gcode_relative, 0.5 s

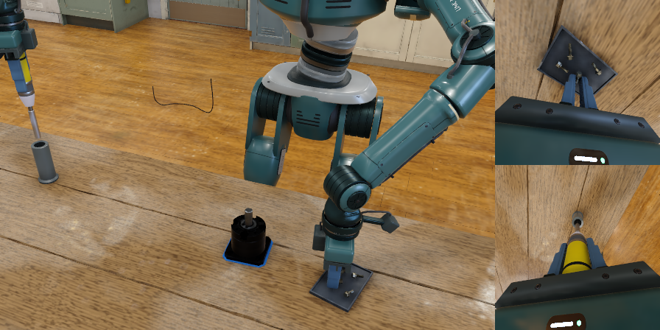R 425 -549 258, 0 1 -100, -86 -50 0, 34. L 496 184 15, -1 0 -100, 98 20 -1, 10. Base. Camera 1140 262 676, -78 -31 -55, -37 93 1

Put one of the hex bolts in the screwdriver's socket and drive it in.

T1 G91 G1 X1.8 Y21.3 Z0.7 A0.0 B0.0 C0.0 S22.4
T2 G91 G1 X0.0 Y0.0 Z0.0 A0.0 B0.0 C0.0 S0.0
